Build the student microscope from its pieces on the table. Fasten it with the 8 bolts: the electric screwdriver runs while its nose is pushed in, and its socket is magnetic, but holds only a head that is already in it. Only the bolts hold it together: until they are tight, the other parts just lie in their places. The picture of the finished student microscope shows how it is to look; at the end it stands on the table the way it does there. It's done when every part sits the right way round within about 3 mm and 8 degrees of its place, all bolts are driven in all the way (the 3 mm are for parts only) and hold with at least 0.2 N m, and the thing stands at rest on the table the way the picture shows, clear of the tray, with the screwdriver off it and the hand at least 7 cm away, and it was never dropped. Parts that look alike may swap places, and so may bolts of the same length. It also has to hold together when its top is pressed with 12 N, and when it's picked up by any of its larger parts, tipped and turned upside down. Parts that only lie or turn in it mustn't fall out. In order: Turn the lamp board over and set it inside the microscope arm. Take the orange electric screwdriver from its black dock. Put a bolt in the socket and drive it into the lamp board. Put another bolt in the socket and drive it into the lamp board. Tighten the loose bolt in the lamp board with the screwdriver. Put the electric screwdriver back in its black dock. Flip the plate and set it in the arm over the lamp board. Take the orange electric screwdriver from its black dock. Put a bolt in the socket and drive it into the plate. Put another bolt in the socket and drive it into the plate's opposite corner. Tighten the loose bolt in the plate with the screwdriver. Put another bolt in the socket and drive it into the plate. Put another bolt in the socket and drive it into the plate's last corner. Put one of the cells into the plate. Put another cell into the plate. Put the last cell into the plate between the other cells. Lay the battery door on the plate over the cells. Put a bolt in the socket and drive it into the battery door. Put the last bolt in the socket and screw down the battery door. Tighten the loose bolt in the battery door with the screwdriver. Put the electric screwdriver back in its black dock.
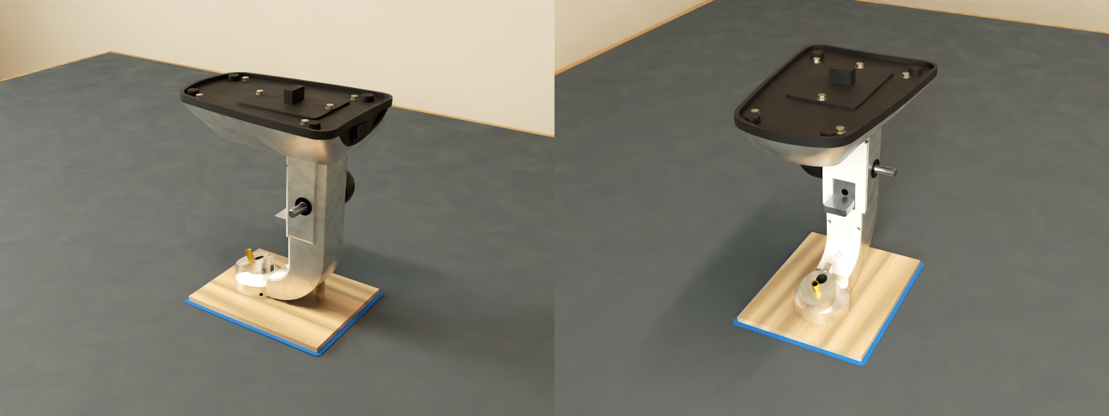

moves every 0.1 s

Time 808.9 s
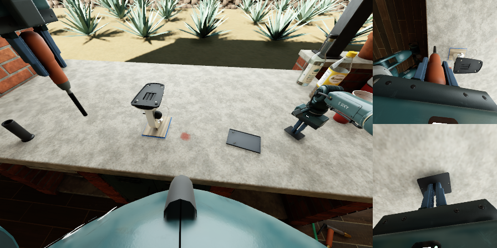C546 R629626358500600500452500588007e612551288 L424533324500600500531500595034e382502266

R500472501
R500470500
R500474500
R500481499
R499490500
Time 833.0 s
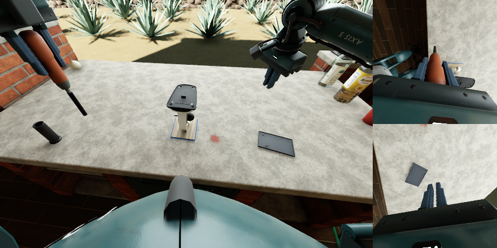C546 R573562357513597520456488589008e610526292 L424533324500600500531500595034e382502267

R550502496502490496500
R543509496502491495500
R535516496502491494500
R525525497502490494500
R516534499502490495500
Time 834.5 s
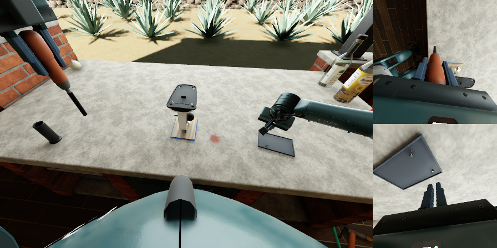C546 R593617357525590536419499558008e621545279 L424533324500600500531500595034e382502266

R500521500
R501512500500499499500
R501506500
hold
hold
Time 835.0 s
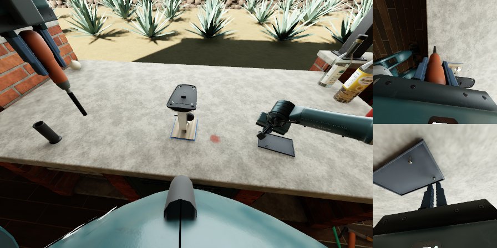C546 R593623357525590536417500556008e620547280 L424533324500600500531500595034e382502267

hold
hold
hold
R500500500
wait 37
R500501500500499501500
R499503500498495502500
R499504499496493503500
R498504499495492504500
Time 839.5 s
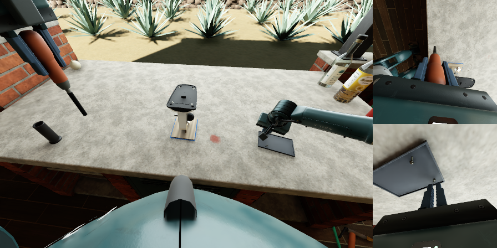C546 R593625357521591535414500552008e620547279 L424533324500600500531500595034e382502267

R498503500496493504500
R499503500
R500504499
R500504499e499498501
R500503500
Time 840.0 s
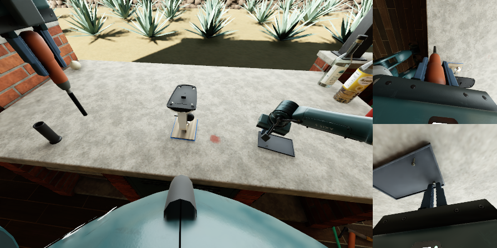C546 R593627356516593533411499546008e620548279 L424533324500600500531500595034e382502266

R499503500
R499504499
R500502500
R500500500
hold
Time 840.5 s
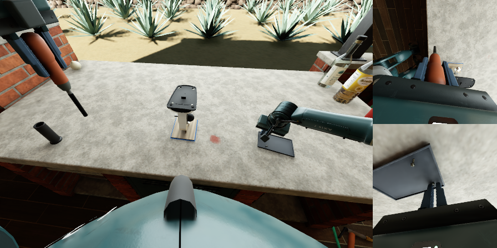C546 R592628356516593533411499546008e620548280 L424533324500600500531500595034e382502267

hold
hold
hold
hold
R500500500500500500492
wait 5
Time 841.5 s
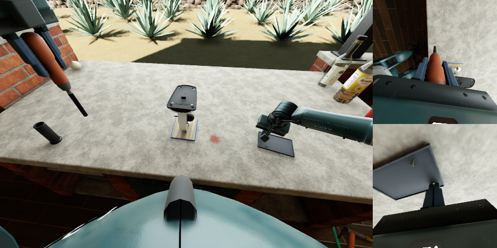C546 R592628356516593533411499546002e620548279 L424533324500600500531500595034e382502266

hold
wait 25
L501499500500501500500
R500498500 L503500500500504500500
R501495500 L507502500500509500500
R501490500500500501500 L513504500500517500500
